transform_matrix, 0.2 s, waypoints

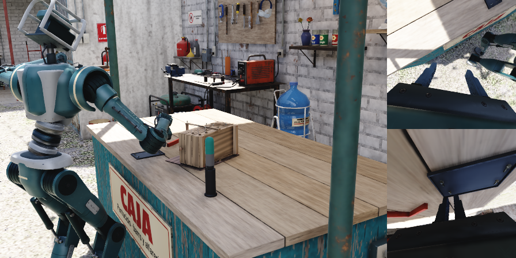R 452 -180 32, 29 57 -77, -89 46 1, 12. L 391 323 274, 11 -32 -94, -94 -34 0, 69. Base. Camera -1024 -1475 599, 79 56 -24, 57 -82 -3
right matrix: -0.360 -0.886 0.291 0.452 -0.679 0.463 0.570 -0.180 -0.640 0.008 -0.768 0.032; gripper: 0.012
left matrix: 0.319 -0.941 0.115 0.391 -0.886 -0.339 -0.317 0.323 0.337 0.000 -0.941 0.274; gripper: 0.069
base: 0.000 0.000 0.000

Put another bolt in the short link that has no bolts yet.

right matrix: -0.393 -0.886 0.245 0.453 -0.748 0.463 0.476 -0.177 -0.535 0.004 -0.845 0.036
left matrix: 0.319 -0.941 0.114 0.391 -0.886 -0.339 -0.318 0.324 0.338 0.000 -0.941 0.273
